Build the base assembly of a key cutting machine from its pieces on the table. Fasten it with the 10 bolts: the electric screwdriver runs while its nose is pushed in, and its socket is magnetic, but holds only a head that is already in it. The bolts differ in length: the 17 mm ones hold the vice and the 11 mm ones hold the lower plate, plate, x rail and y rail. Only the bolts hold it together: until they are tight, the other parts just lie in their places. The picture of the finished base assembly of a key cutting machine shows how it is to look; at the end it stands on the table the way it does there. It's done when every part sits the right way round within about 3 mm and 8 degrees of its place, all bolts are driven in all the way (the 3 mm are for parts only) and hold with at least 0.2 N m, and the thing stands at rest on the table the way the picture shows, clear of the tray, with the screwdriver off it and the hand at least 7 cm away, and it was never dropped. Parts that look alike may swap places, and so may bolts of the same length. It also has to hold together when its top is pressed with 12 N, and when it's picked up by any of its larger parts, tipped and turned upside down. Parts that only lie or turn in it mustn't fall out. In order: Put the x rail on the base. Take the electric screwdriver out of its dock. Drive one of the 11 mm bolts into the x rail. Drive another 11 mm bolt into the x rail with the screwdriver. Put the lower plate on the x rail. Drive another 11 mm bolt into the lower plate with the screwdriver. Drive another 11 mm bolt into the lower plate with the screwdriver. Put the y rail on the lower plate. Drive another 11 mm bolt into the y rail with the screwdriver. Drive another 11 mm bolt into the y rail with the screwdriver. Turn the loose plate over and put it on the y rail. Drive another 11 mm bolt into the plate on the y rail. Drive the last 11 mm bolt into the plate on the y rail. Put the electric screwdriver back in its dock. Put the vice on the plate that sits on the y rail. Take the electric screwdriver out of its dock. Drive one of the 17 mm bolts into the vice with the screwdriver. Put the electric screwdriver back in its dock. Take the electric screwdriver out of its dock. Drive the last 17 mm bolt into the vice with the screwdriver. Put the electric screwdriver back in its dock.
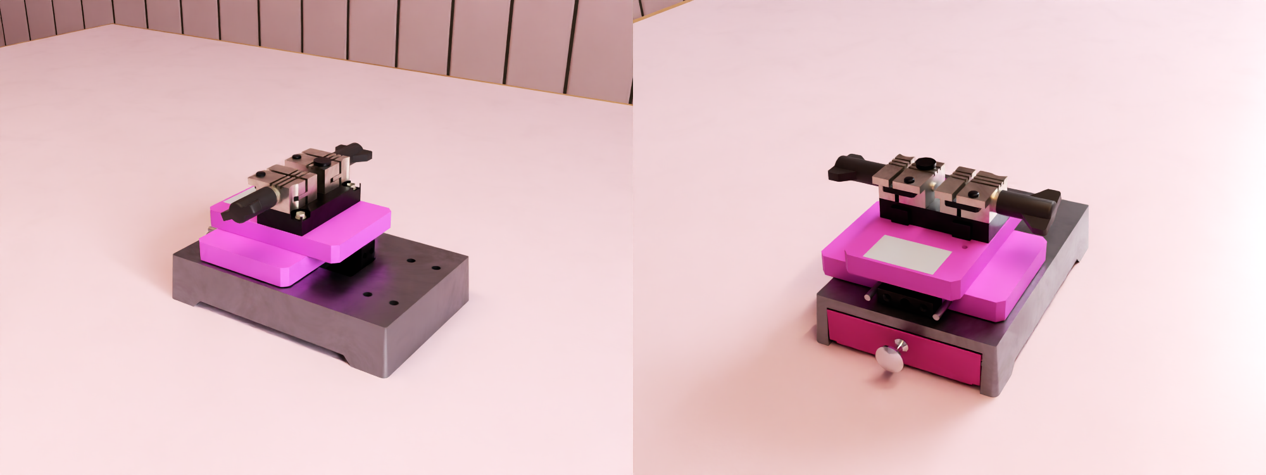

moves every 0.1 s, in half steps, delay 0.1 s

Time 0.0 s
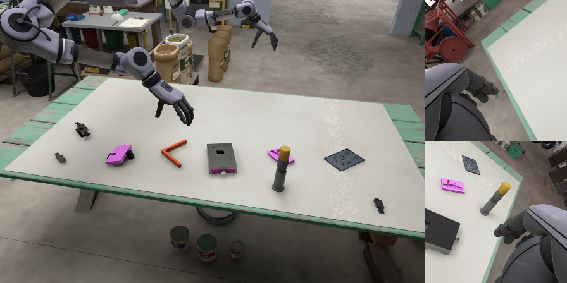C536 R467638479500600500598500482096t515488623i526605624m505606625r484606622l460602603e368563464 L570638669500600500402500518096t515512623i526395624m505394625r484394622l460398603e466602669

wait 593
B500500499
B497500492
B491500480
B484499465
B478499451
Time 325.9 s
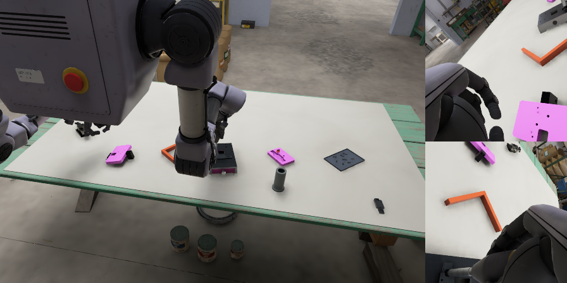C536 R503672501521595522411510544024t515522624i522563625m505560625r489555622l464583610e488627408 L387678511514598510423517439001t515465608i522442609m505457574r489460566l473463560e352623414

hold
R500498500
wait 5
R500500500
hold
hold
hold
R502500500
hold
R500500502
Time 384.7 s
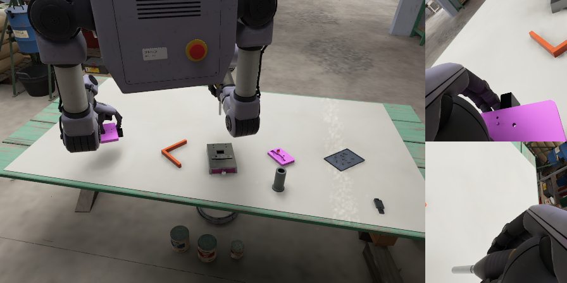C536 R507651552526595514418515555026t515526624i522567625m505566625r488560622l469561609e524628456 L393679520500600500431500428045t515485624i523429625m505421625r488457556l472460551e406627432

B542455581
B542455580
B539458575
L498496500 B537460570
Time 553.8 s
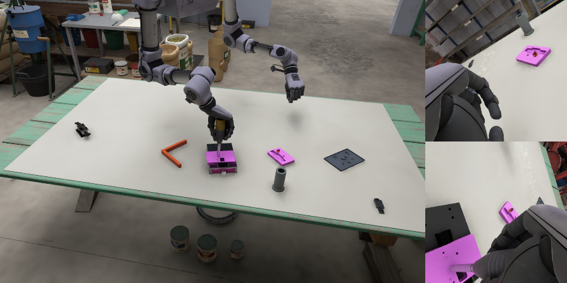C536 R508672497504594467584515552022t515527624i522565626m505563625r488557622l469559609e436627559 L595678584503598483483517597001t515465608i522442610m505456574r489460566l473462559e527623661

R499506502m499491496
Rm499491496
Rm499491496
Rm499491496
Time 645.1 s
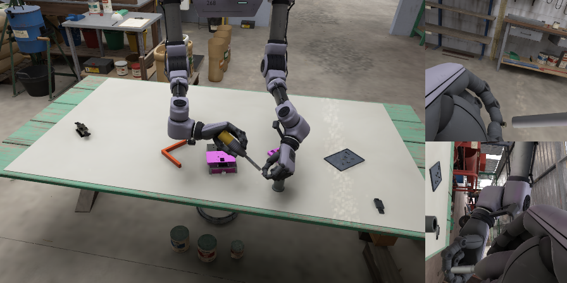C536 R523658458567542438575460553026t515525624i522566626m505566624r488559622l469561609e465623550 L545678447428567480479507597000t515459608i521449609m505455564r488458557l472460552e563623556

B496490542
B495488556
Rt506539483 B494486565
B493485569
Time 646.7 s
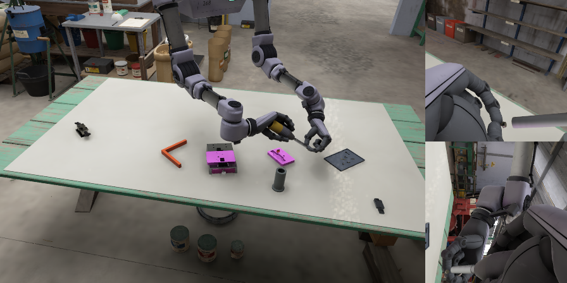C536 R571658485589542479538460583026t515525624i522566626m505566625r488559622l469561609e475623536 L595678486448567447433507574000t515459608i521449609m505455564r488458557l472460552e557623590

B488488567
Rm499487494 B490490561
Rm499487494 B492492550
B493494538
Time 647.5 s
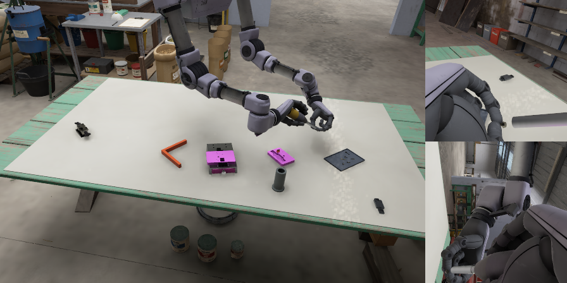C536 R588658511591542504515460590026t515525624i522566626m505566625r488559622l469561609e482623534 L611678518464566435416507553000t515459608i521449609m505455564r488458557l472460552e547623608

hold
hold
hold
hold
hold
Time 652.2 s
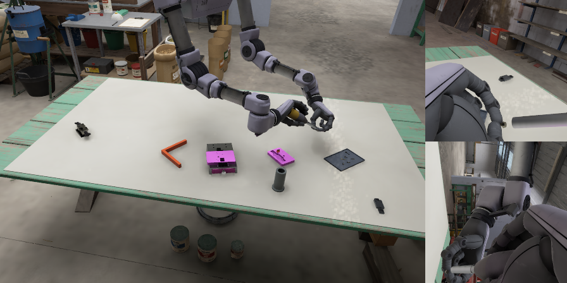C536 R588658511591542504515460590026t516525624i522566626m505566625r488559622l469561609e482623534 L611678518464567435416507554000t515459608i521449609m505455564r488458557l472460552e547623608

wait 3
Rt505539483
hold
hold
Rm499488495
Rm499488495
Rm499488495
Rm499488495
Rm499487495
Rm499487495
Rm499487494
Rm499487494
Rm499487494
Rm499488495
Rm499488495
Rm499488495
Rm499487495
Rm499487495
Rm499487494
Rm499487494
Rm499487494
Rm499488495
Rm499488495
Rm499487495
Rm499487495
Rm499487494
Rm499487494 L498496500498496500500
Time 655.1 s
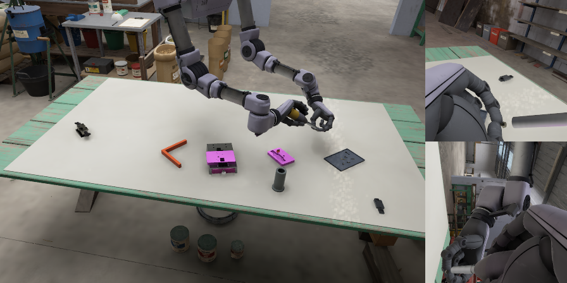C536 R588658511591542504515460590026t515525624i522566626m505566625r488559622l469561609e482623534 L611678518464567435416507554000t515459608i521449609m505455564r488458557l472460552e547623608

Rm499487494 L496492501497492503500
Rm499488495 L494492501495490503500
Rm499488495 L494490501495492503500
Rm499487495 L494492501
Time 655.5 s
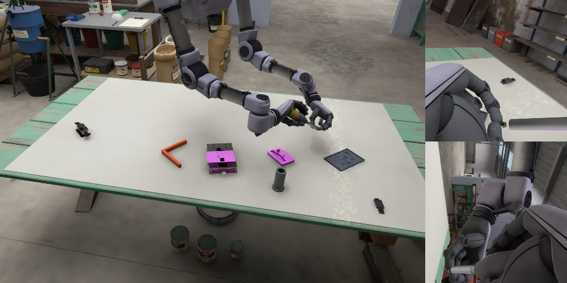C536 R588658511591542504515460590026t515525624i522566626m505566625r488559622l469561609e482623534 L611676518467564431413507549000t515459608i521449609m505455564r488458557l472460552e544623609

Rm499487495 L496496501500498500500
Rm499487494
Rm499487494
Rm499487494
Rm499487495
Rm499488495
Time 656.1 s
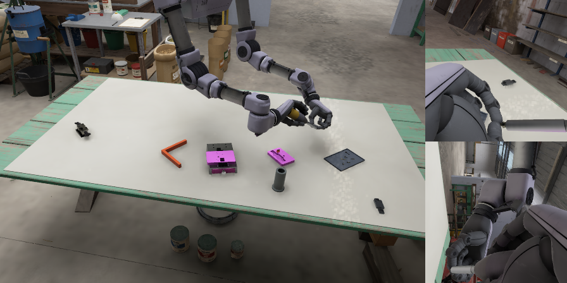C536 R588658511591542504515460590026t515525624i522566626m505566625r488559622l469561609e482623534 L610675518467564430412507547000t515459608i521449609m505455564r488458557l472460552e542624610

Rm499487495
Rm499487494 Li500503498
Rm499487494 L498500499t501499500
Rm499487494 Lm500500501r500500501
Rm499487495 L498498499t500499500l500500501
Rm499487495 Lm500500502
Rm499487495 Lr500500501l500501501
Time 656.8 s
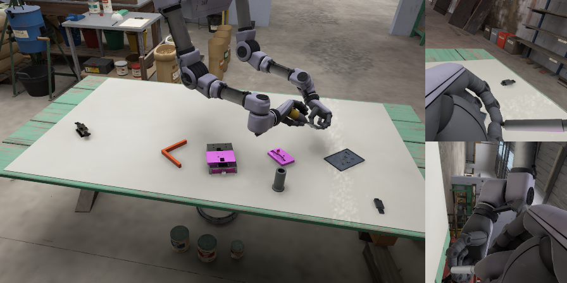C536 R588658511591542504515460590026t515525624i522566626m505566625r488559622l469561609e482623534 L610675518467564430412507547000t515459608i521449609m505455565r488458558l472460553e541624609

Rm499487494 L498500500
Rm499487494 Lm500501501
Rm499487494 L498500499r500501501l500500501
Rm499487495 Lt501500500
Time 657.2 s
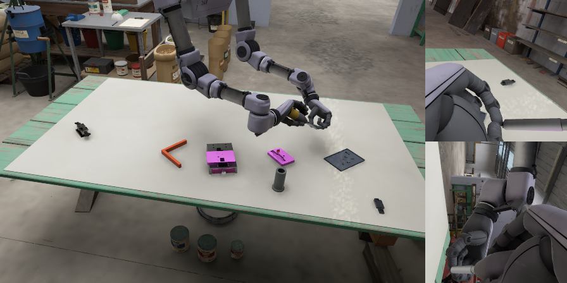C536 R588658511591542504515460590025t515525624i522566626m505566625r488559622l469561609e482623534 L609675518467564430412507547000t515459608i521449609m505456567r488458559l473461553e541624609

Rm499488495 L499500496
Rm499488495 L501500498
Rm499487494 L503498497i500502499
Rm499487494 L502498500
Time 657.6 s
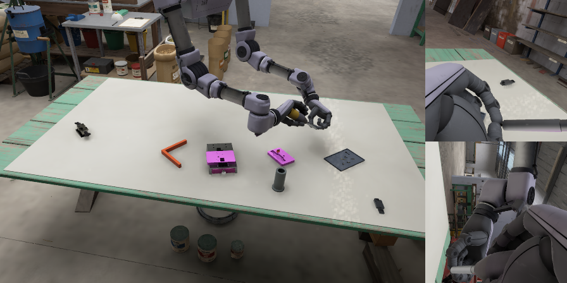C536 R588658510591542503515460590026t515525624i522566626m505566625r488559622l469561609e482623534 L609675517467564430412507547000t515460608i521449609m505456567r488459560l473461554e541624609

Rm499487494 L502496501
Rm499488495 L501498504
Rm499487495
Rm499487495 L499500502
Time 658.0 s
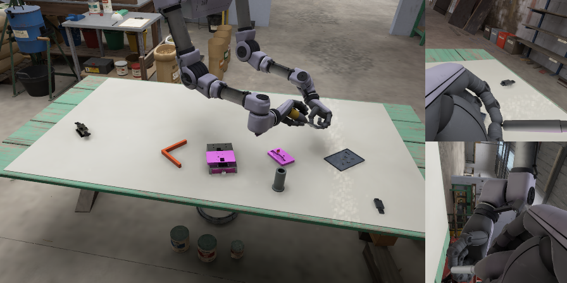C536 R588658511591541504515460590025t515526624i522566626m505566625r488559622l469561609e482623534 L609675518467564430412507547000t515460608i521449609m505456567r488459560l473461554e541624609

Rm499487495 L499502502
Rm499487494 L498504500t500498500
Rm499487494 L500504498
Rm499487494 L501502496
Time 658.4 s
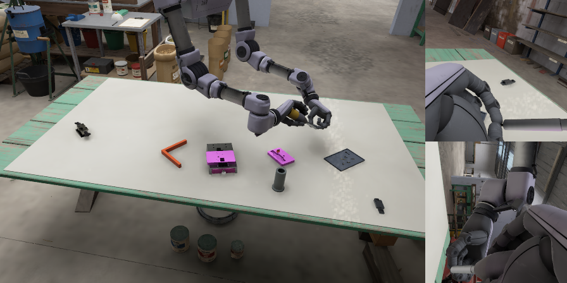C536 R588658511591542504515460590025t515525624i522566626m505566625r488559622l469561609e482623534 L609675518467564430412507547000t515460608i521449609m505456567r488459560l473461554e541624610

Rm499487495 L503500495
Ri498476491m499487495
Rm499488495 L501498498
Rm499487494 L500498500
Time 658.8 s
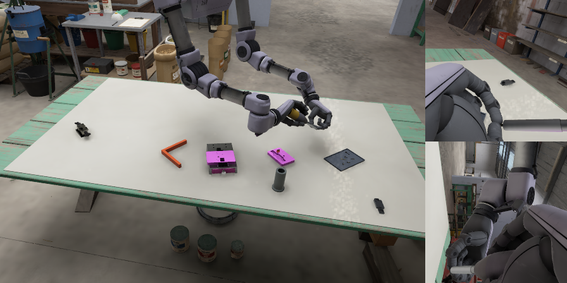C536 R588658510591542503515460590026t515525624i522566626m505566625r488559622l469561609e482623534 L609675517467564430412507547000t515460608i521449609m505456567r488459560l473461554e541624609

Rm499487494 L499498502
Rm499487494
Rm499487494 L498500500
Rm499487494 L498498499
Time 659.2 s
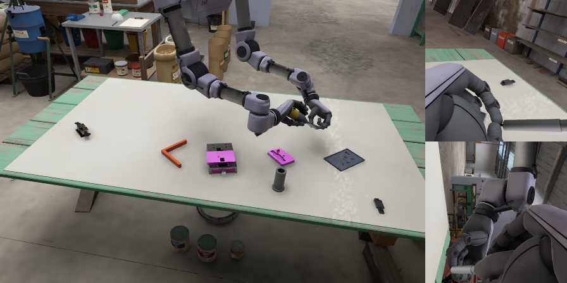C536 R588658511591542504515460590025t515525624i522566626m505566625r488559622l469561609e482623534 L609675518467564430412507547000t515459608i521449609m505456567r488459560l473461554e541624609

Lt501499499
Rm499487495
Rm499487495
L502502500
Rm499487494
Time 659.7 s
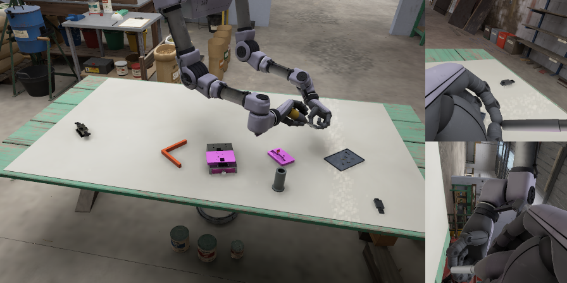C536 R588658511591542504515460590025t515525624i522566626m505566625r488559622l469561609e482623534 L609675518467564430412507547000t515460608i521449609m505456567r488459560l473461554e541624609

Rm499487494 L504502501
Rm499487494
Rt504539483m499487494
Rm499487494
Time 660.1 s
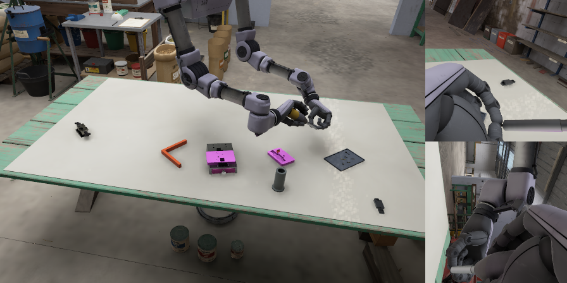C536 R588658511591542504515460590025t515525624i522566626m505566625r488559622l469561609e482623534 L609675518467564430412507547000t515460608i521449609m505456567r488459560l473461554e541624609

Rm499487494
Rm499487494
Rm499487494
Rm499487494
Rm499487494
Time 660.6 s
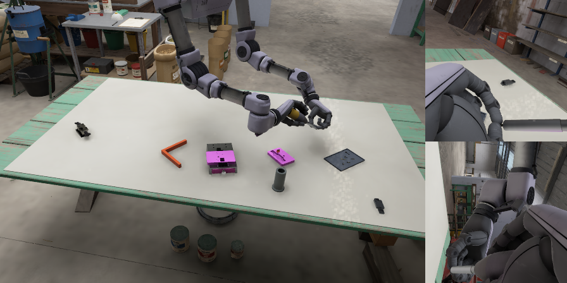C536 R588658511591542504515460590025t515525624i522566626m505566625r488559622l469561609e482623534 L609675518467564430412507547000t515460608i521449609m505456567r488459560l473461554e541624609

Rm499487494
Rm499487494
Rm499487494
Rm499487494
Rm499487494
Rm499487494
Rm499487494
Rm499487494
Rm499487494
Rm499487494
Rm499487494
Rm499487494
Rm499487494
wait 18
Rt505539484
hold
Rm499487494
Rm499487494
Rm499487494
Rm499487494
Rm499487494
Rm499487494
Rm499487494
Rm499487494
Rm499487494
Rm499487494
Rm499487494
Rm499487494
Rm499487494 L502502500t500499500i500501500
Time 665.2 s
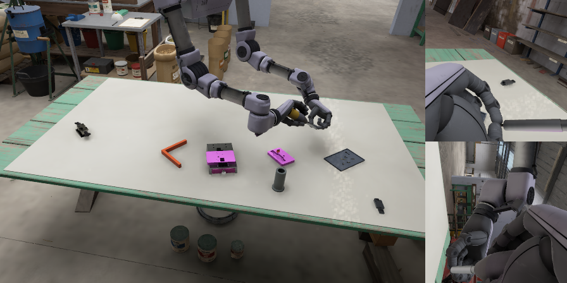C536 R588658511591542504515460590025t515525624i522566626m505566625r488559622l469561609e482623534 L609675518467564430412507547000t515460608i521449609m505456567r488459560l473461554e541624609

Rm499487494 Lt500501500i500501500
Rm499487494 Li500499500
Rm499487494 Lt500501500
Lt500501500i500498500
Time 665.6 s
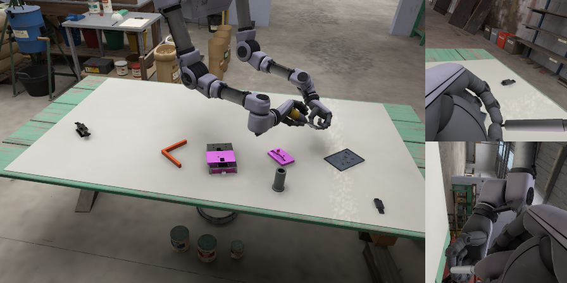C536 R588658511591542504515460590025t515525624i522566626m505566625r488559622l469561609e482623534 L610675518467564430412507547000t515461608i521449609m505456567r488459560l473461554e542624609

Lt500502500i500498500
Lt500504500i500495500
Lt500503500
Li500496500m500500503r500501503l500501502
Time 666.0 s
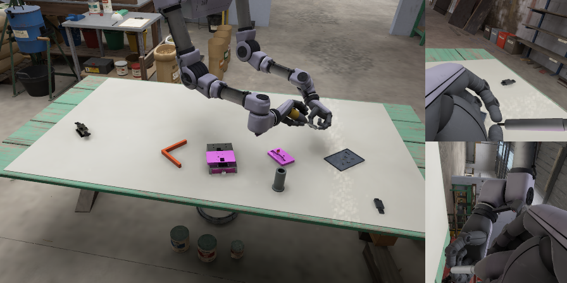C536 R588658511591542504515460590025t515525624i522566626m505566625r488559622l469561609e482623534 L610676518467564430412507547000t515464608i522445609m505456567r488459560l473461554e542624609

Lm500500505r500501504l500501504
Rm499487494 L500498500m500500505r500501505
Rm499487494 L503496503m500500504l500500503
Rm499487494 L505492511r500500502
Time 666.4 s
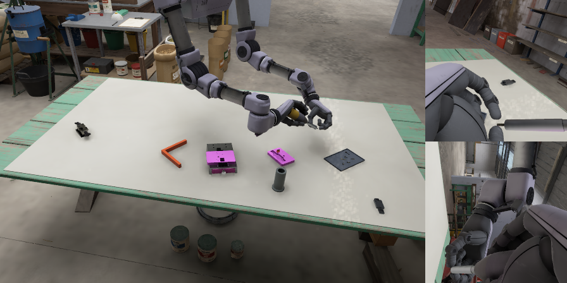C536 R588658511591542504515460590025t515525624i522566626m505566625r488559622l469561609e482623534 L610675518467564430412507547000t515465608i522442609m505457572r489460564l473462558e542624609

R498498500m499487494 L506486519501502498500
R494496499m499487494 L506486534502504491500
R485492499m499487494 L505490548505508485500
R473490500501502504500m499487494 L502496561509514477500
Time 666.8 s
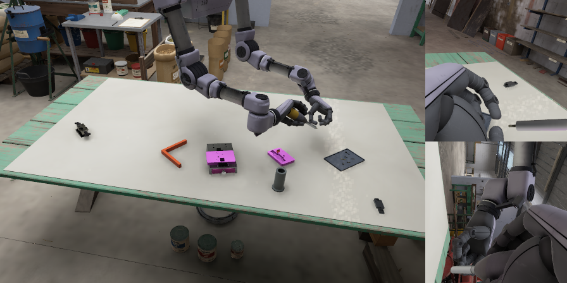C536 R587658510591542504515460590025t515525624i522566626m505566625r488559622l469561609e481623534 L611673523469566432414510549000t515465608i522442609m505457574r489460566l473462559e541625613

R459490499502504508500m499487494 L498500572514520470500
R444492497502506516500m499487494 L496504579515524466500
R431496493504510526500m499487494 L496506581515526466500
R424498491505514532500m499487494 L496506581517526465500
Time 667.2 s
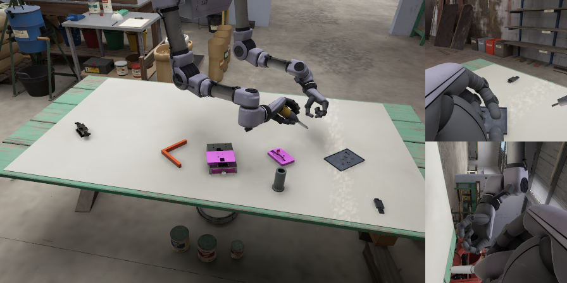C536 R577656510587550501522460589025t515525624i522566626m505566625r488559622l469561609e473626537 L611673540476579443426523563000t515465608i522442609m505457574r489460566l473462559e539627625

R418500492504516536500m499487494 L496506579519528465500
R414502493503518538500m499487494 L493506578519530467500
R417504495502520536500m499487494 L496508579520530471500
R414502493500522537500m499487494 L496510581522532472500
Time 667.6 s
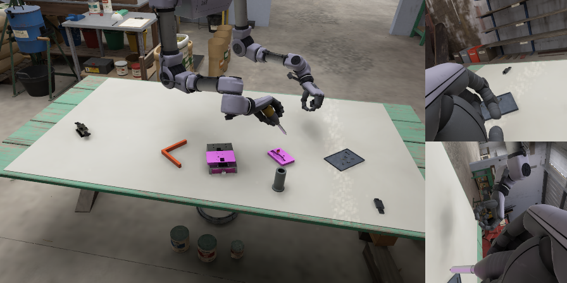C536 R558657508570571493543467584025t515525624i522566626m505566625r488559622l469561609e460628543 L610675558487590459448529580000t515465608i522442609m505457574r489460566l473462559e538627639

R415502495500522537500m499487494 L495510577523532474500
R414502491498524537500m499487494 L494510571521530475500
R416504491498524535500m499487494 L494508561520526479500
R413504489496524536500m499487494 L495504548517520484500
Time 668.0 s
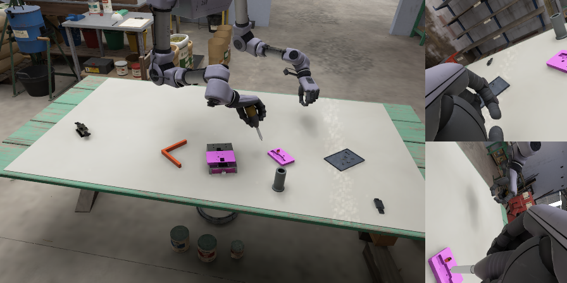C536 R539659506547587483563481575025t515526624i522566626m505566625r488559622l469561609e448628550 L609678574498597476473523594000t515465608i522442609m505457574r489460566l473462559e540625653

R415502489494526536500m499487494 L497502531510514491500
R422504491492524535500m499487494 L500502516505508497500
R428510492493522530500m499487494
R439516492494520526500m499487494
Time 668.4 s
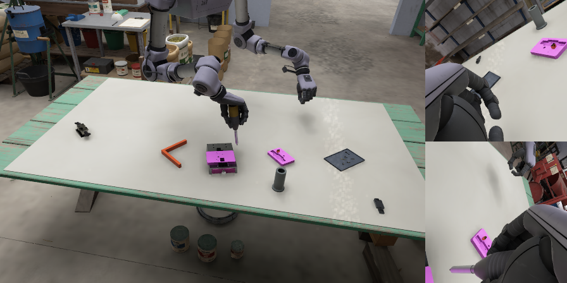C536 R520660504520594473578502562025t515526624i522566626m505566625r488559622l469561609e441626556 L609678581503598483483518597000t515465608i522442609m505457574r489460566l473462559e540624659

R453520492494514520500m499487494 L500500498500500500500
R475518498494508512500m499487494 L500500500
R490514500m499487494
R498506500m499487494
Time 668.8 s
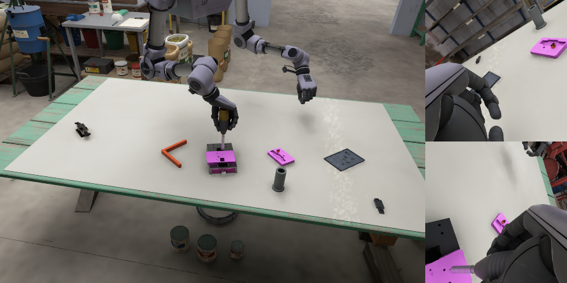C536 R511664503506595468583513554025t515526624i522566626m505566625r488559622l469561609e438625561 L609678581503598483484517597000t515465608i522442609m505457574r489460566l473462559e540624659

Rm499487494
Rm499487494
Rm499487494
R500500500m499487494
Rm499487494
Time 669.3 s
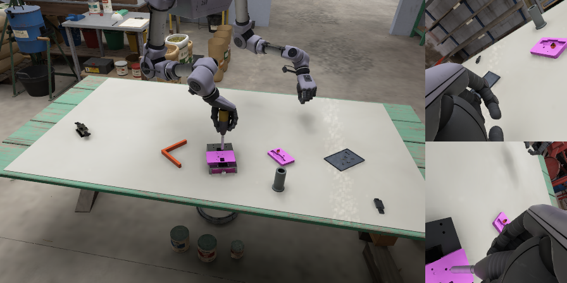C536 R511665503505595468583514554025t515526624i522566626m505566625r488559622l469561609e438625562 L609678581503598483483517597000t515465608i522442609m505457574r489460566l473462559e540624659

Rm499487494
Rm499487494
Rm499487494
Rm499487494
Rm499487494
Rm499487494
Rm499487494
Rm499487494
Rm499487494
Rm499487494
Rm499487494
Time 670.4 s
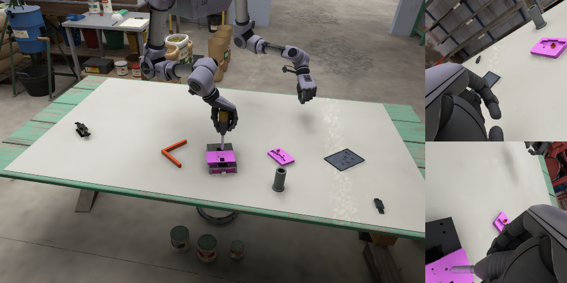C536 R511665503505595468583514554025t515526624i522566626m505566625r488559622l469561609e438625562 L609678581503598483483518597000t515465608i522442609m505457574r489460566l473462559e540624659

Rm499487494
Rm499487494
Rm499487494
Rm499487494
Rm499487494
Rm499487494
Rm499487494
Rm499487494
Rm499487494
Rm499487494
Rm499487494
Rm499487494
Rm499487494
Rm499487494
